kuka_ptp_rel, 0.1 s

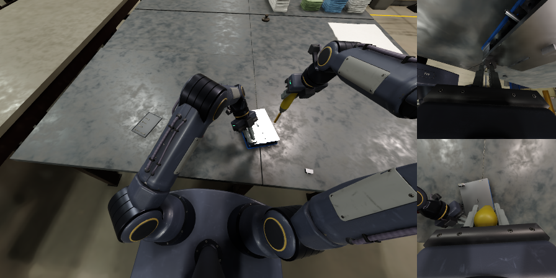R joints -13 13 -13 94 -15 50 -5, 521 -259 263, 38 7 -92, 16 -99 -1, 34. L joints -41 70 -27 70 48 74 45, 431 -153 68, -45 -47 -76, 67 -74 5, 11. Torso joints 454. Base. Camera 40 6 691, 51 6 -86, 11 -99 0

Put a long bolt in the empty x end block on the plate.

R: GRIP(0.4)
L: PTP_REL {A1 -0.14, A2 -0.48, A3 -0.07, A4 0.13, A5 -0.15, A6 0.28, A7 0.23}
L: GRIP(21.2)
